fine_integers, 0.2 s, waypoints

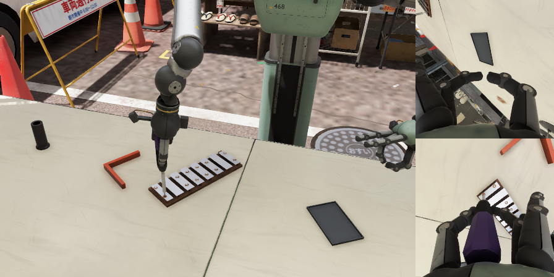R 701 -277 169, 2 -15 -99, -93 -37 3, 20, tips 0 -21 144, 23 87 142, 0 17 145, -23 78 145. L 531 323 142, 49 -52 -70, -11 76 -64, 6, tips 0 13 129, 23 -103 129, 0 -11 130, -23 -100 132. Base. Camera 1503 81 808, -80 -23 -56, -28 96 1
70083,-27656,16887,25040,-17019,1558,2004,0,-2102,14394,2303,8675,14151,0,1671,14463,-2303,7764,14521,53076,32319,14179,-3770,25246,-8728,589,0,1269,12909,2303,-10251,12893,0,-1091,13046,-2303,-9971,13175,0,0,0

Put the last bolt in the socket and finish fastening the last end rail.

70077,-27579,16614,25047,-17018,1566,611,0,197,13363,2303,8866,13994,0,-1602,12664,-2303,7760,14526,53042,32302,14208,-3763,25243,-8751,603,0,1235,12869,2303,-10200,12926,0,-1137,13036,-2303,-10326,12827,11,16,6
